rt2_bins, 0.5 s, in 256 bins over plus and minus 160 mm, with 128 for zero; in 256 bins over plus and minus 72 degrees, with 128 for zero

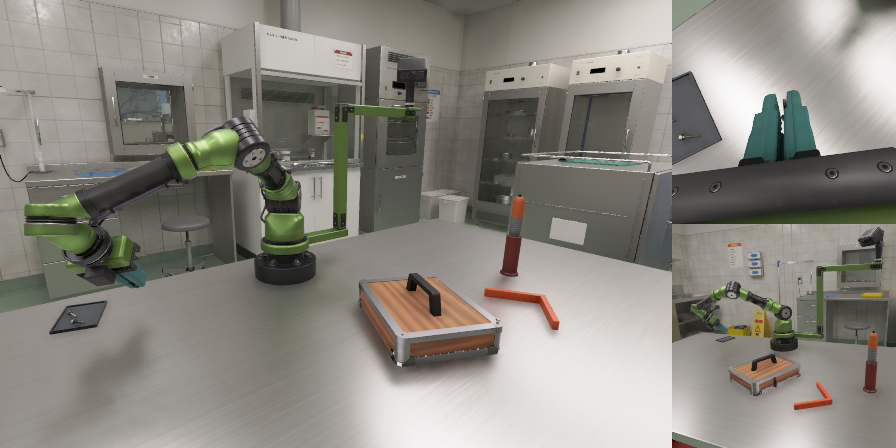R 67 -376 101, -49 50 -71, 58 80 16, 8. Camera 826 -476 386, -76 60 -25, 62 79 1

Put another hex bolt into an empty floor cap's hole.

0 202 179 142 119 103 137 235
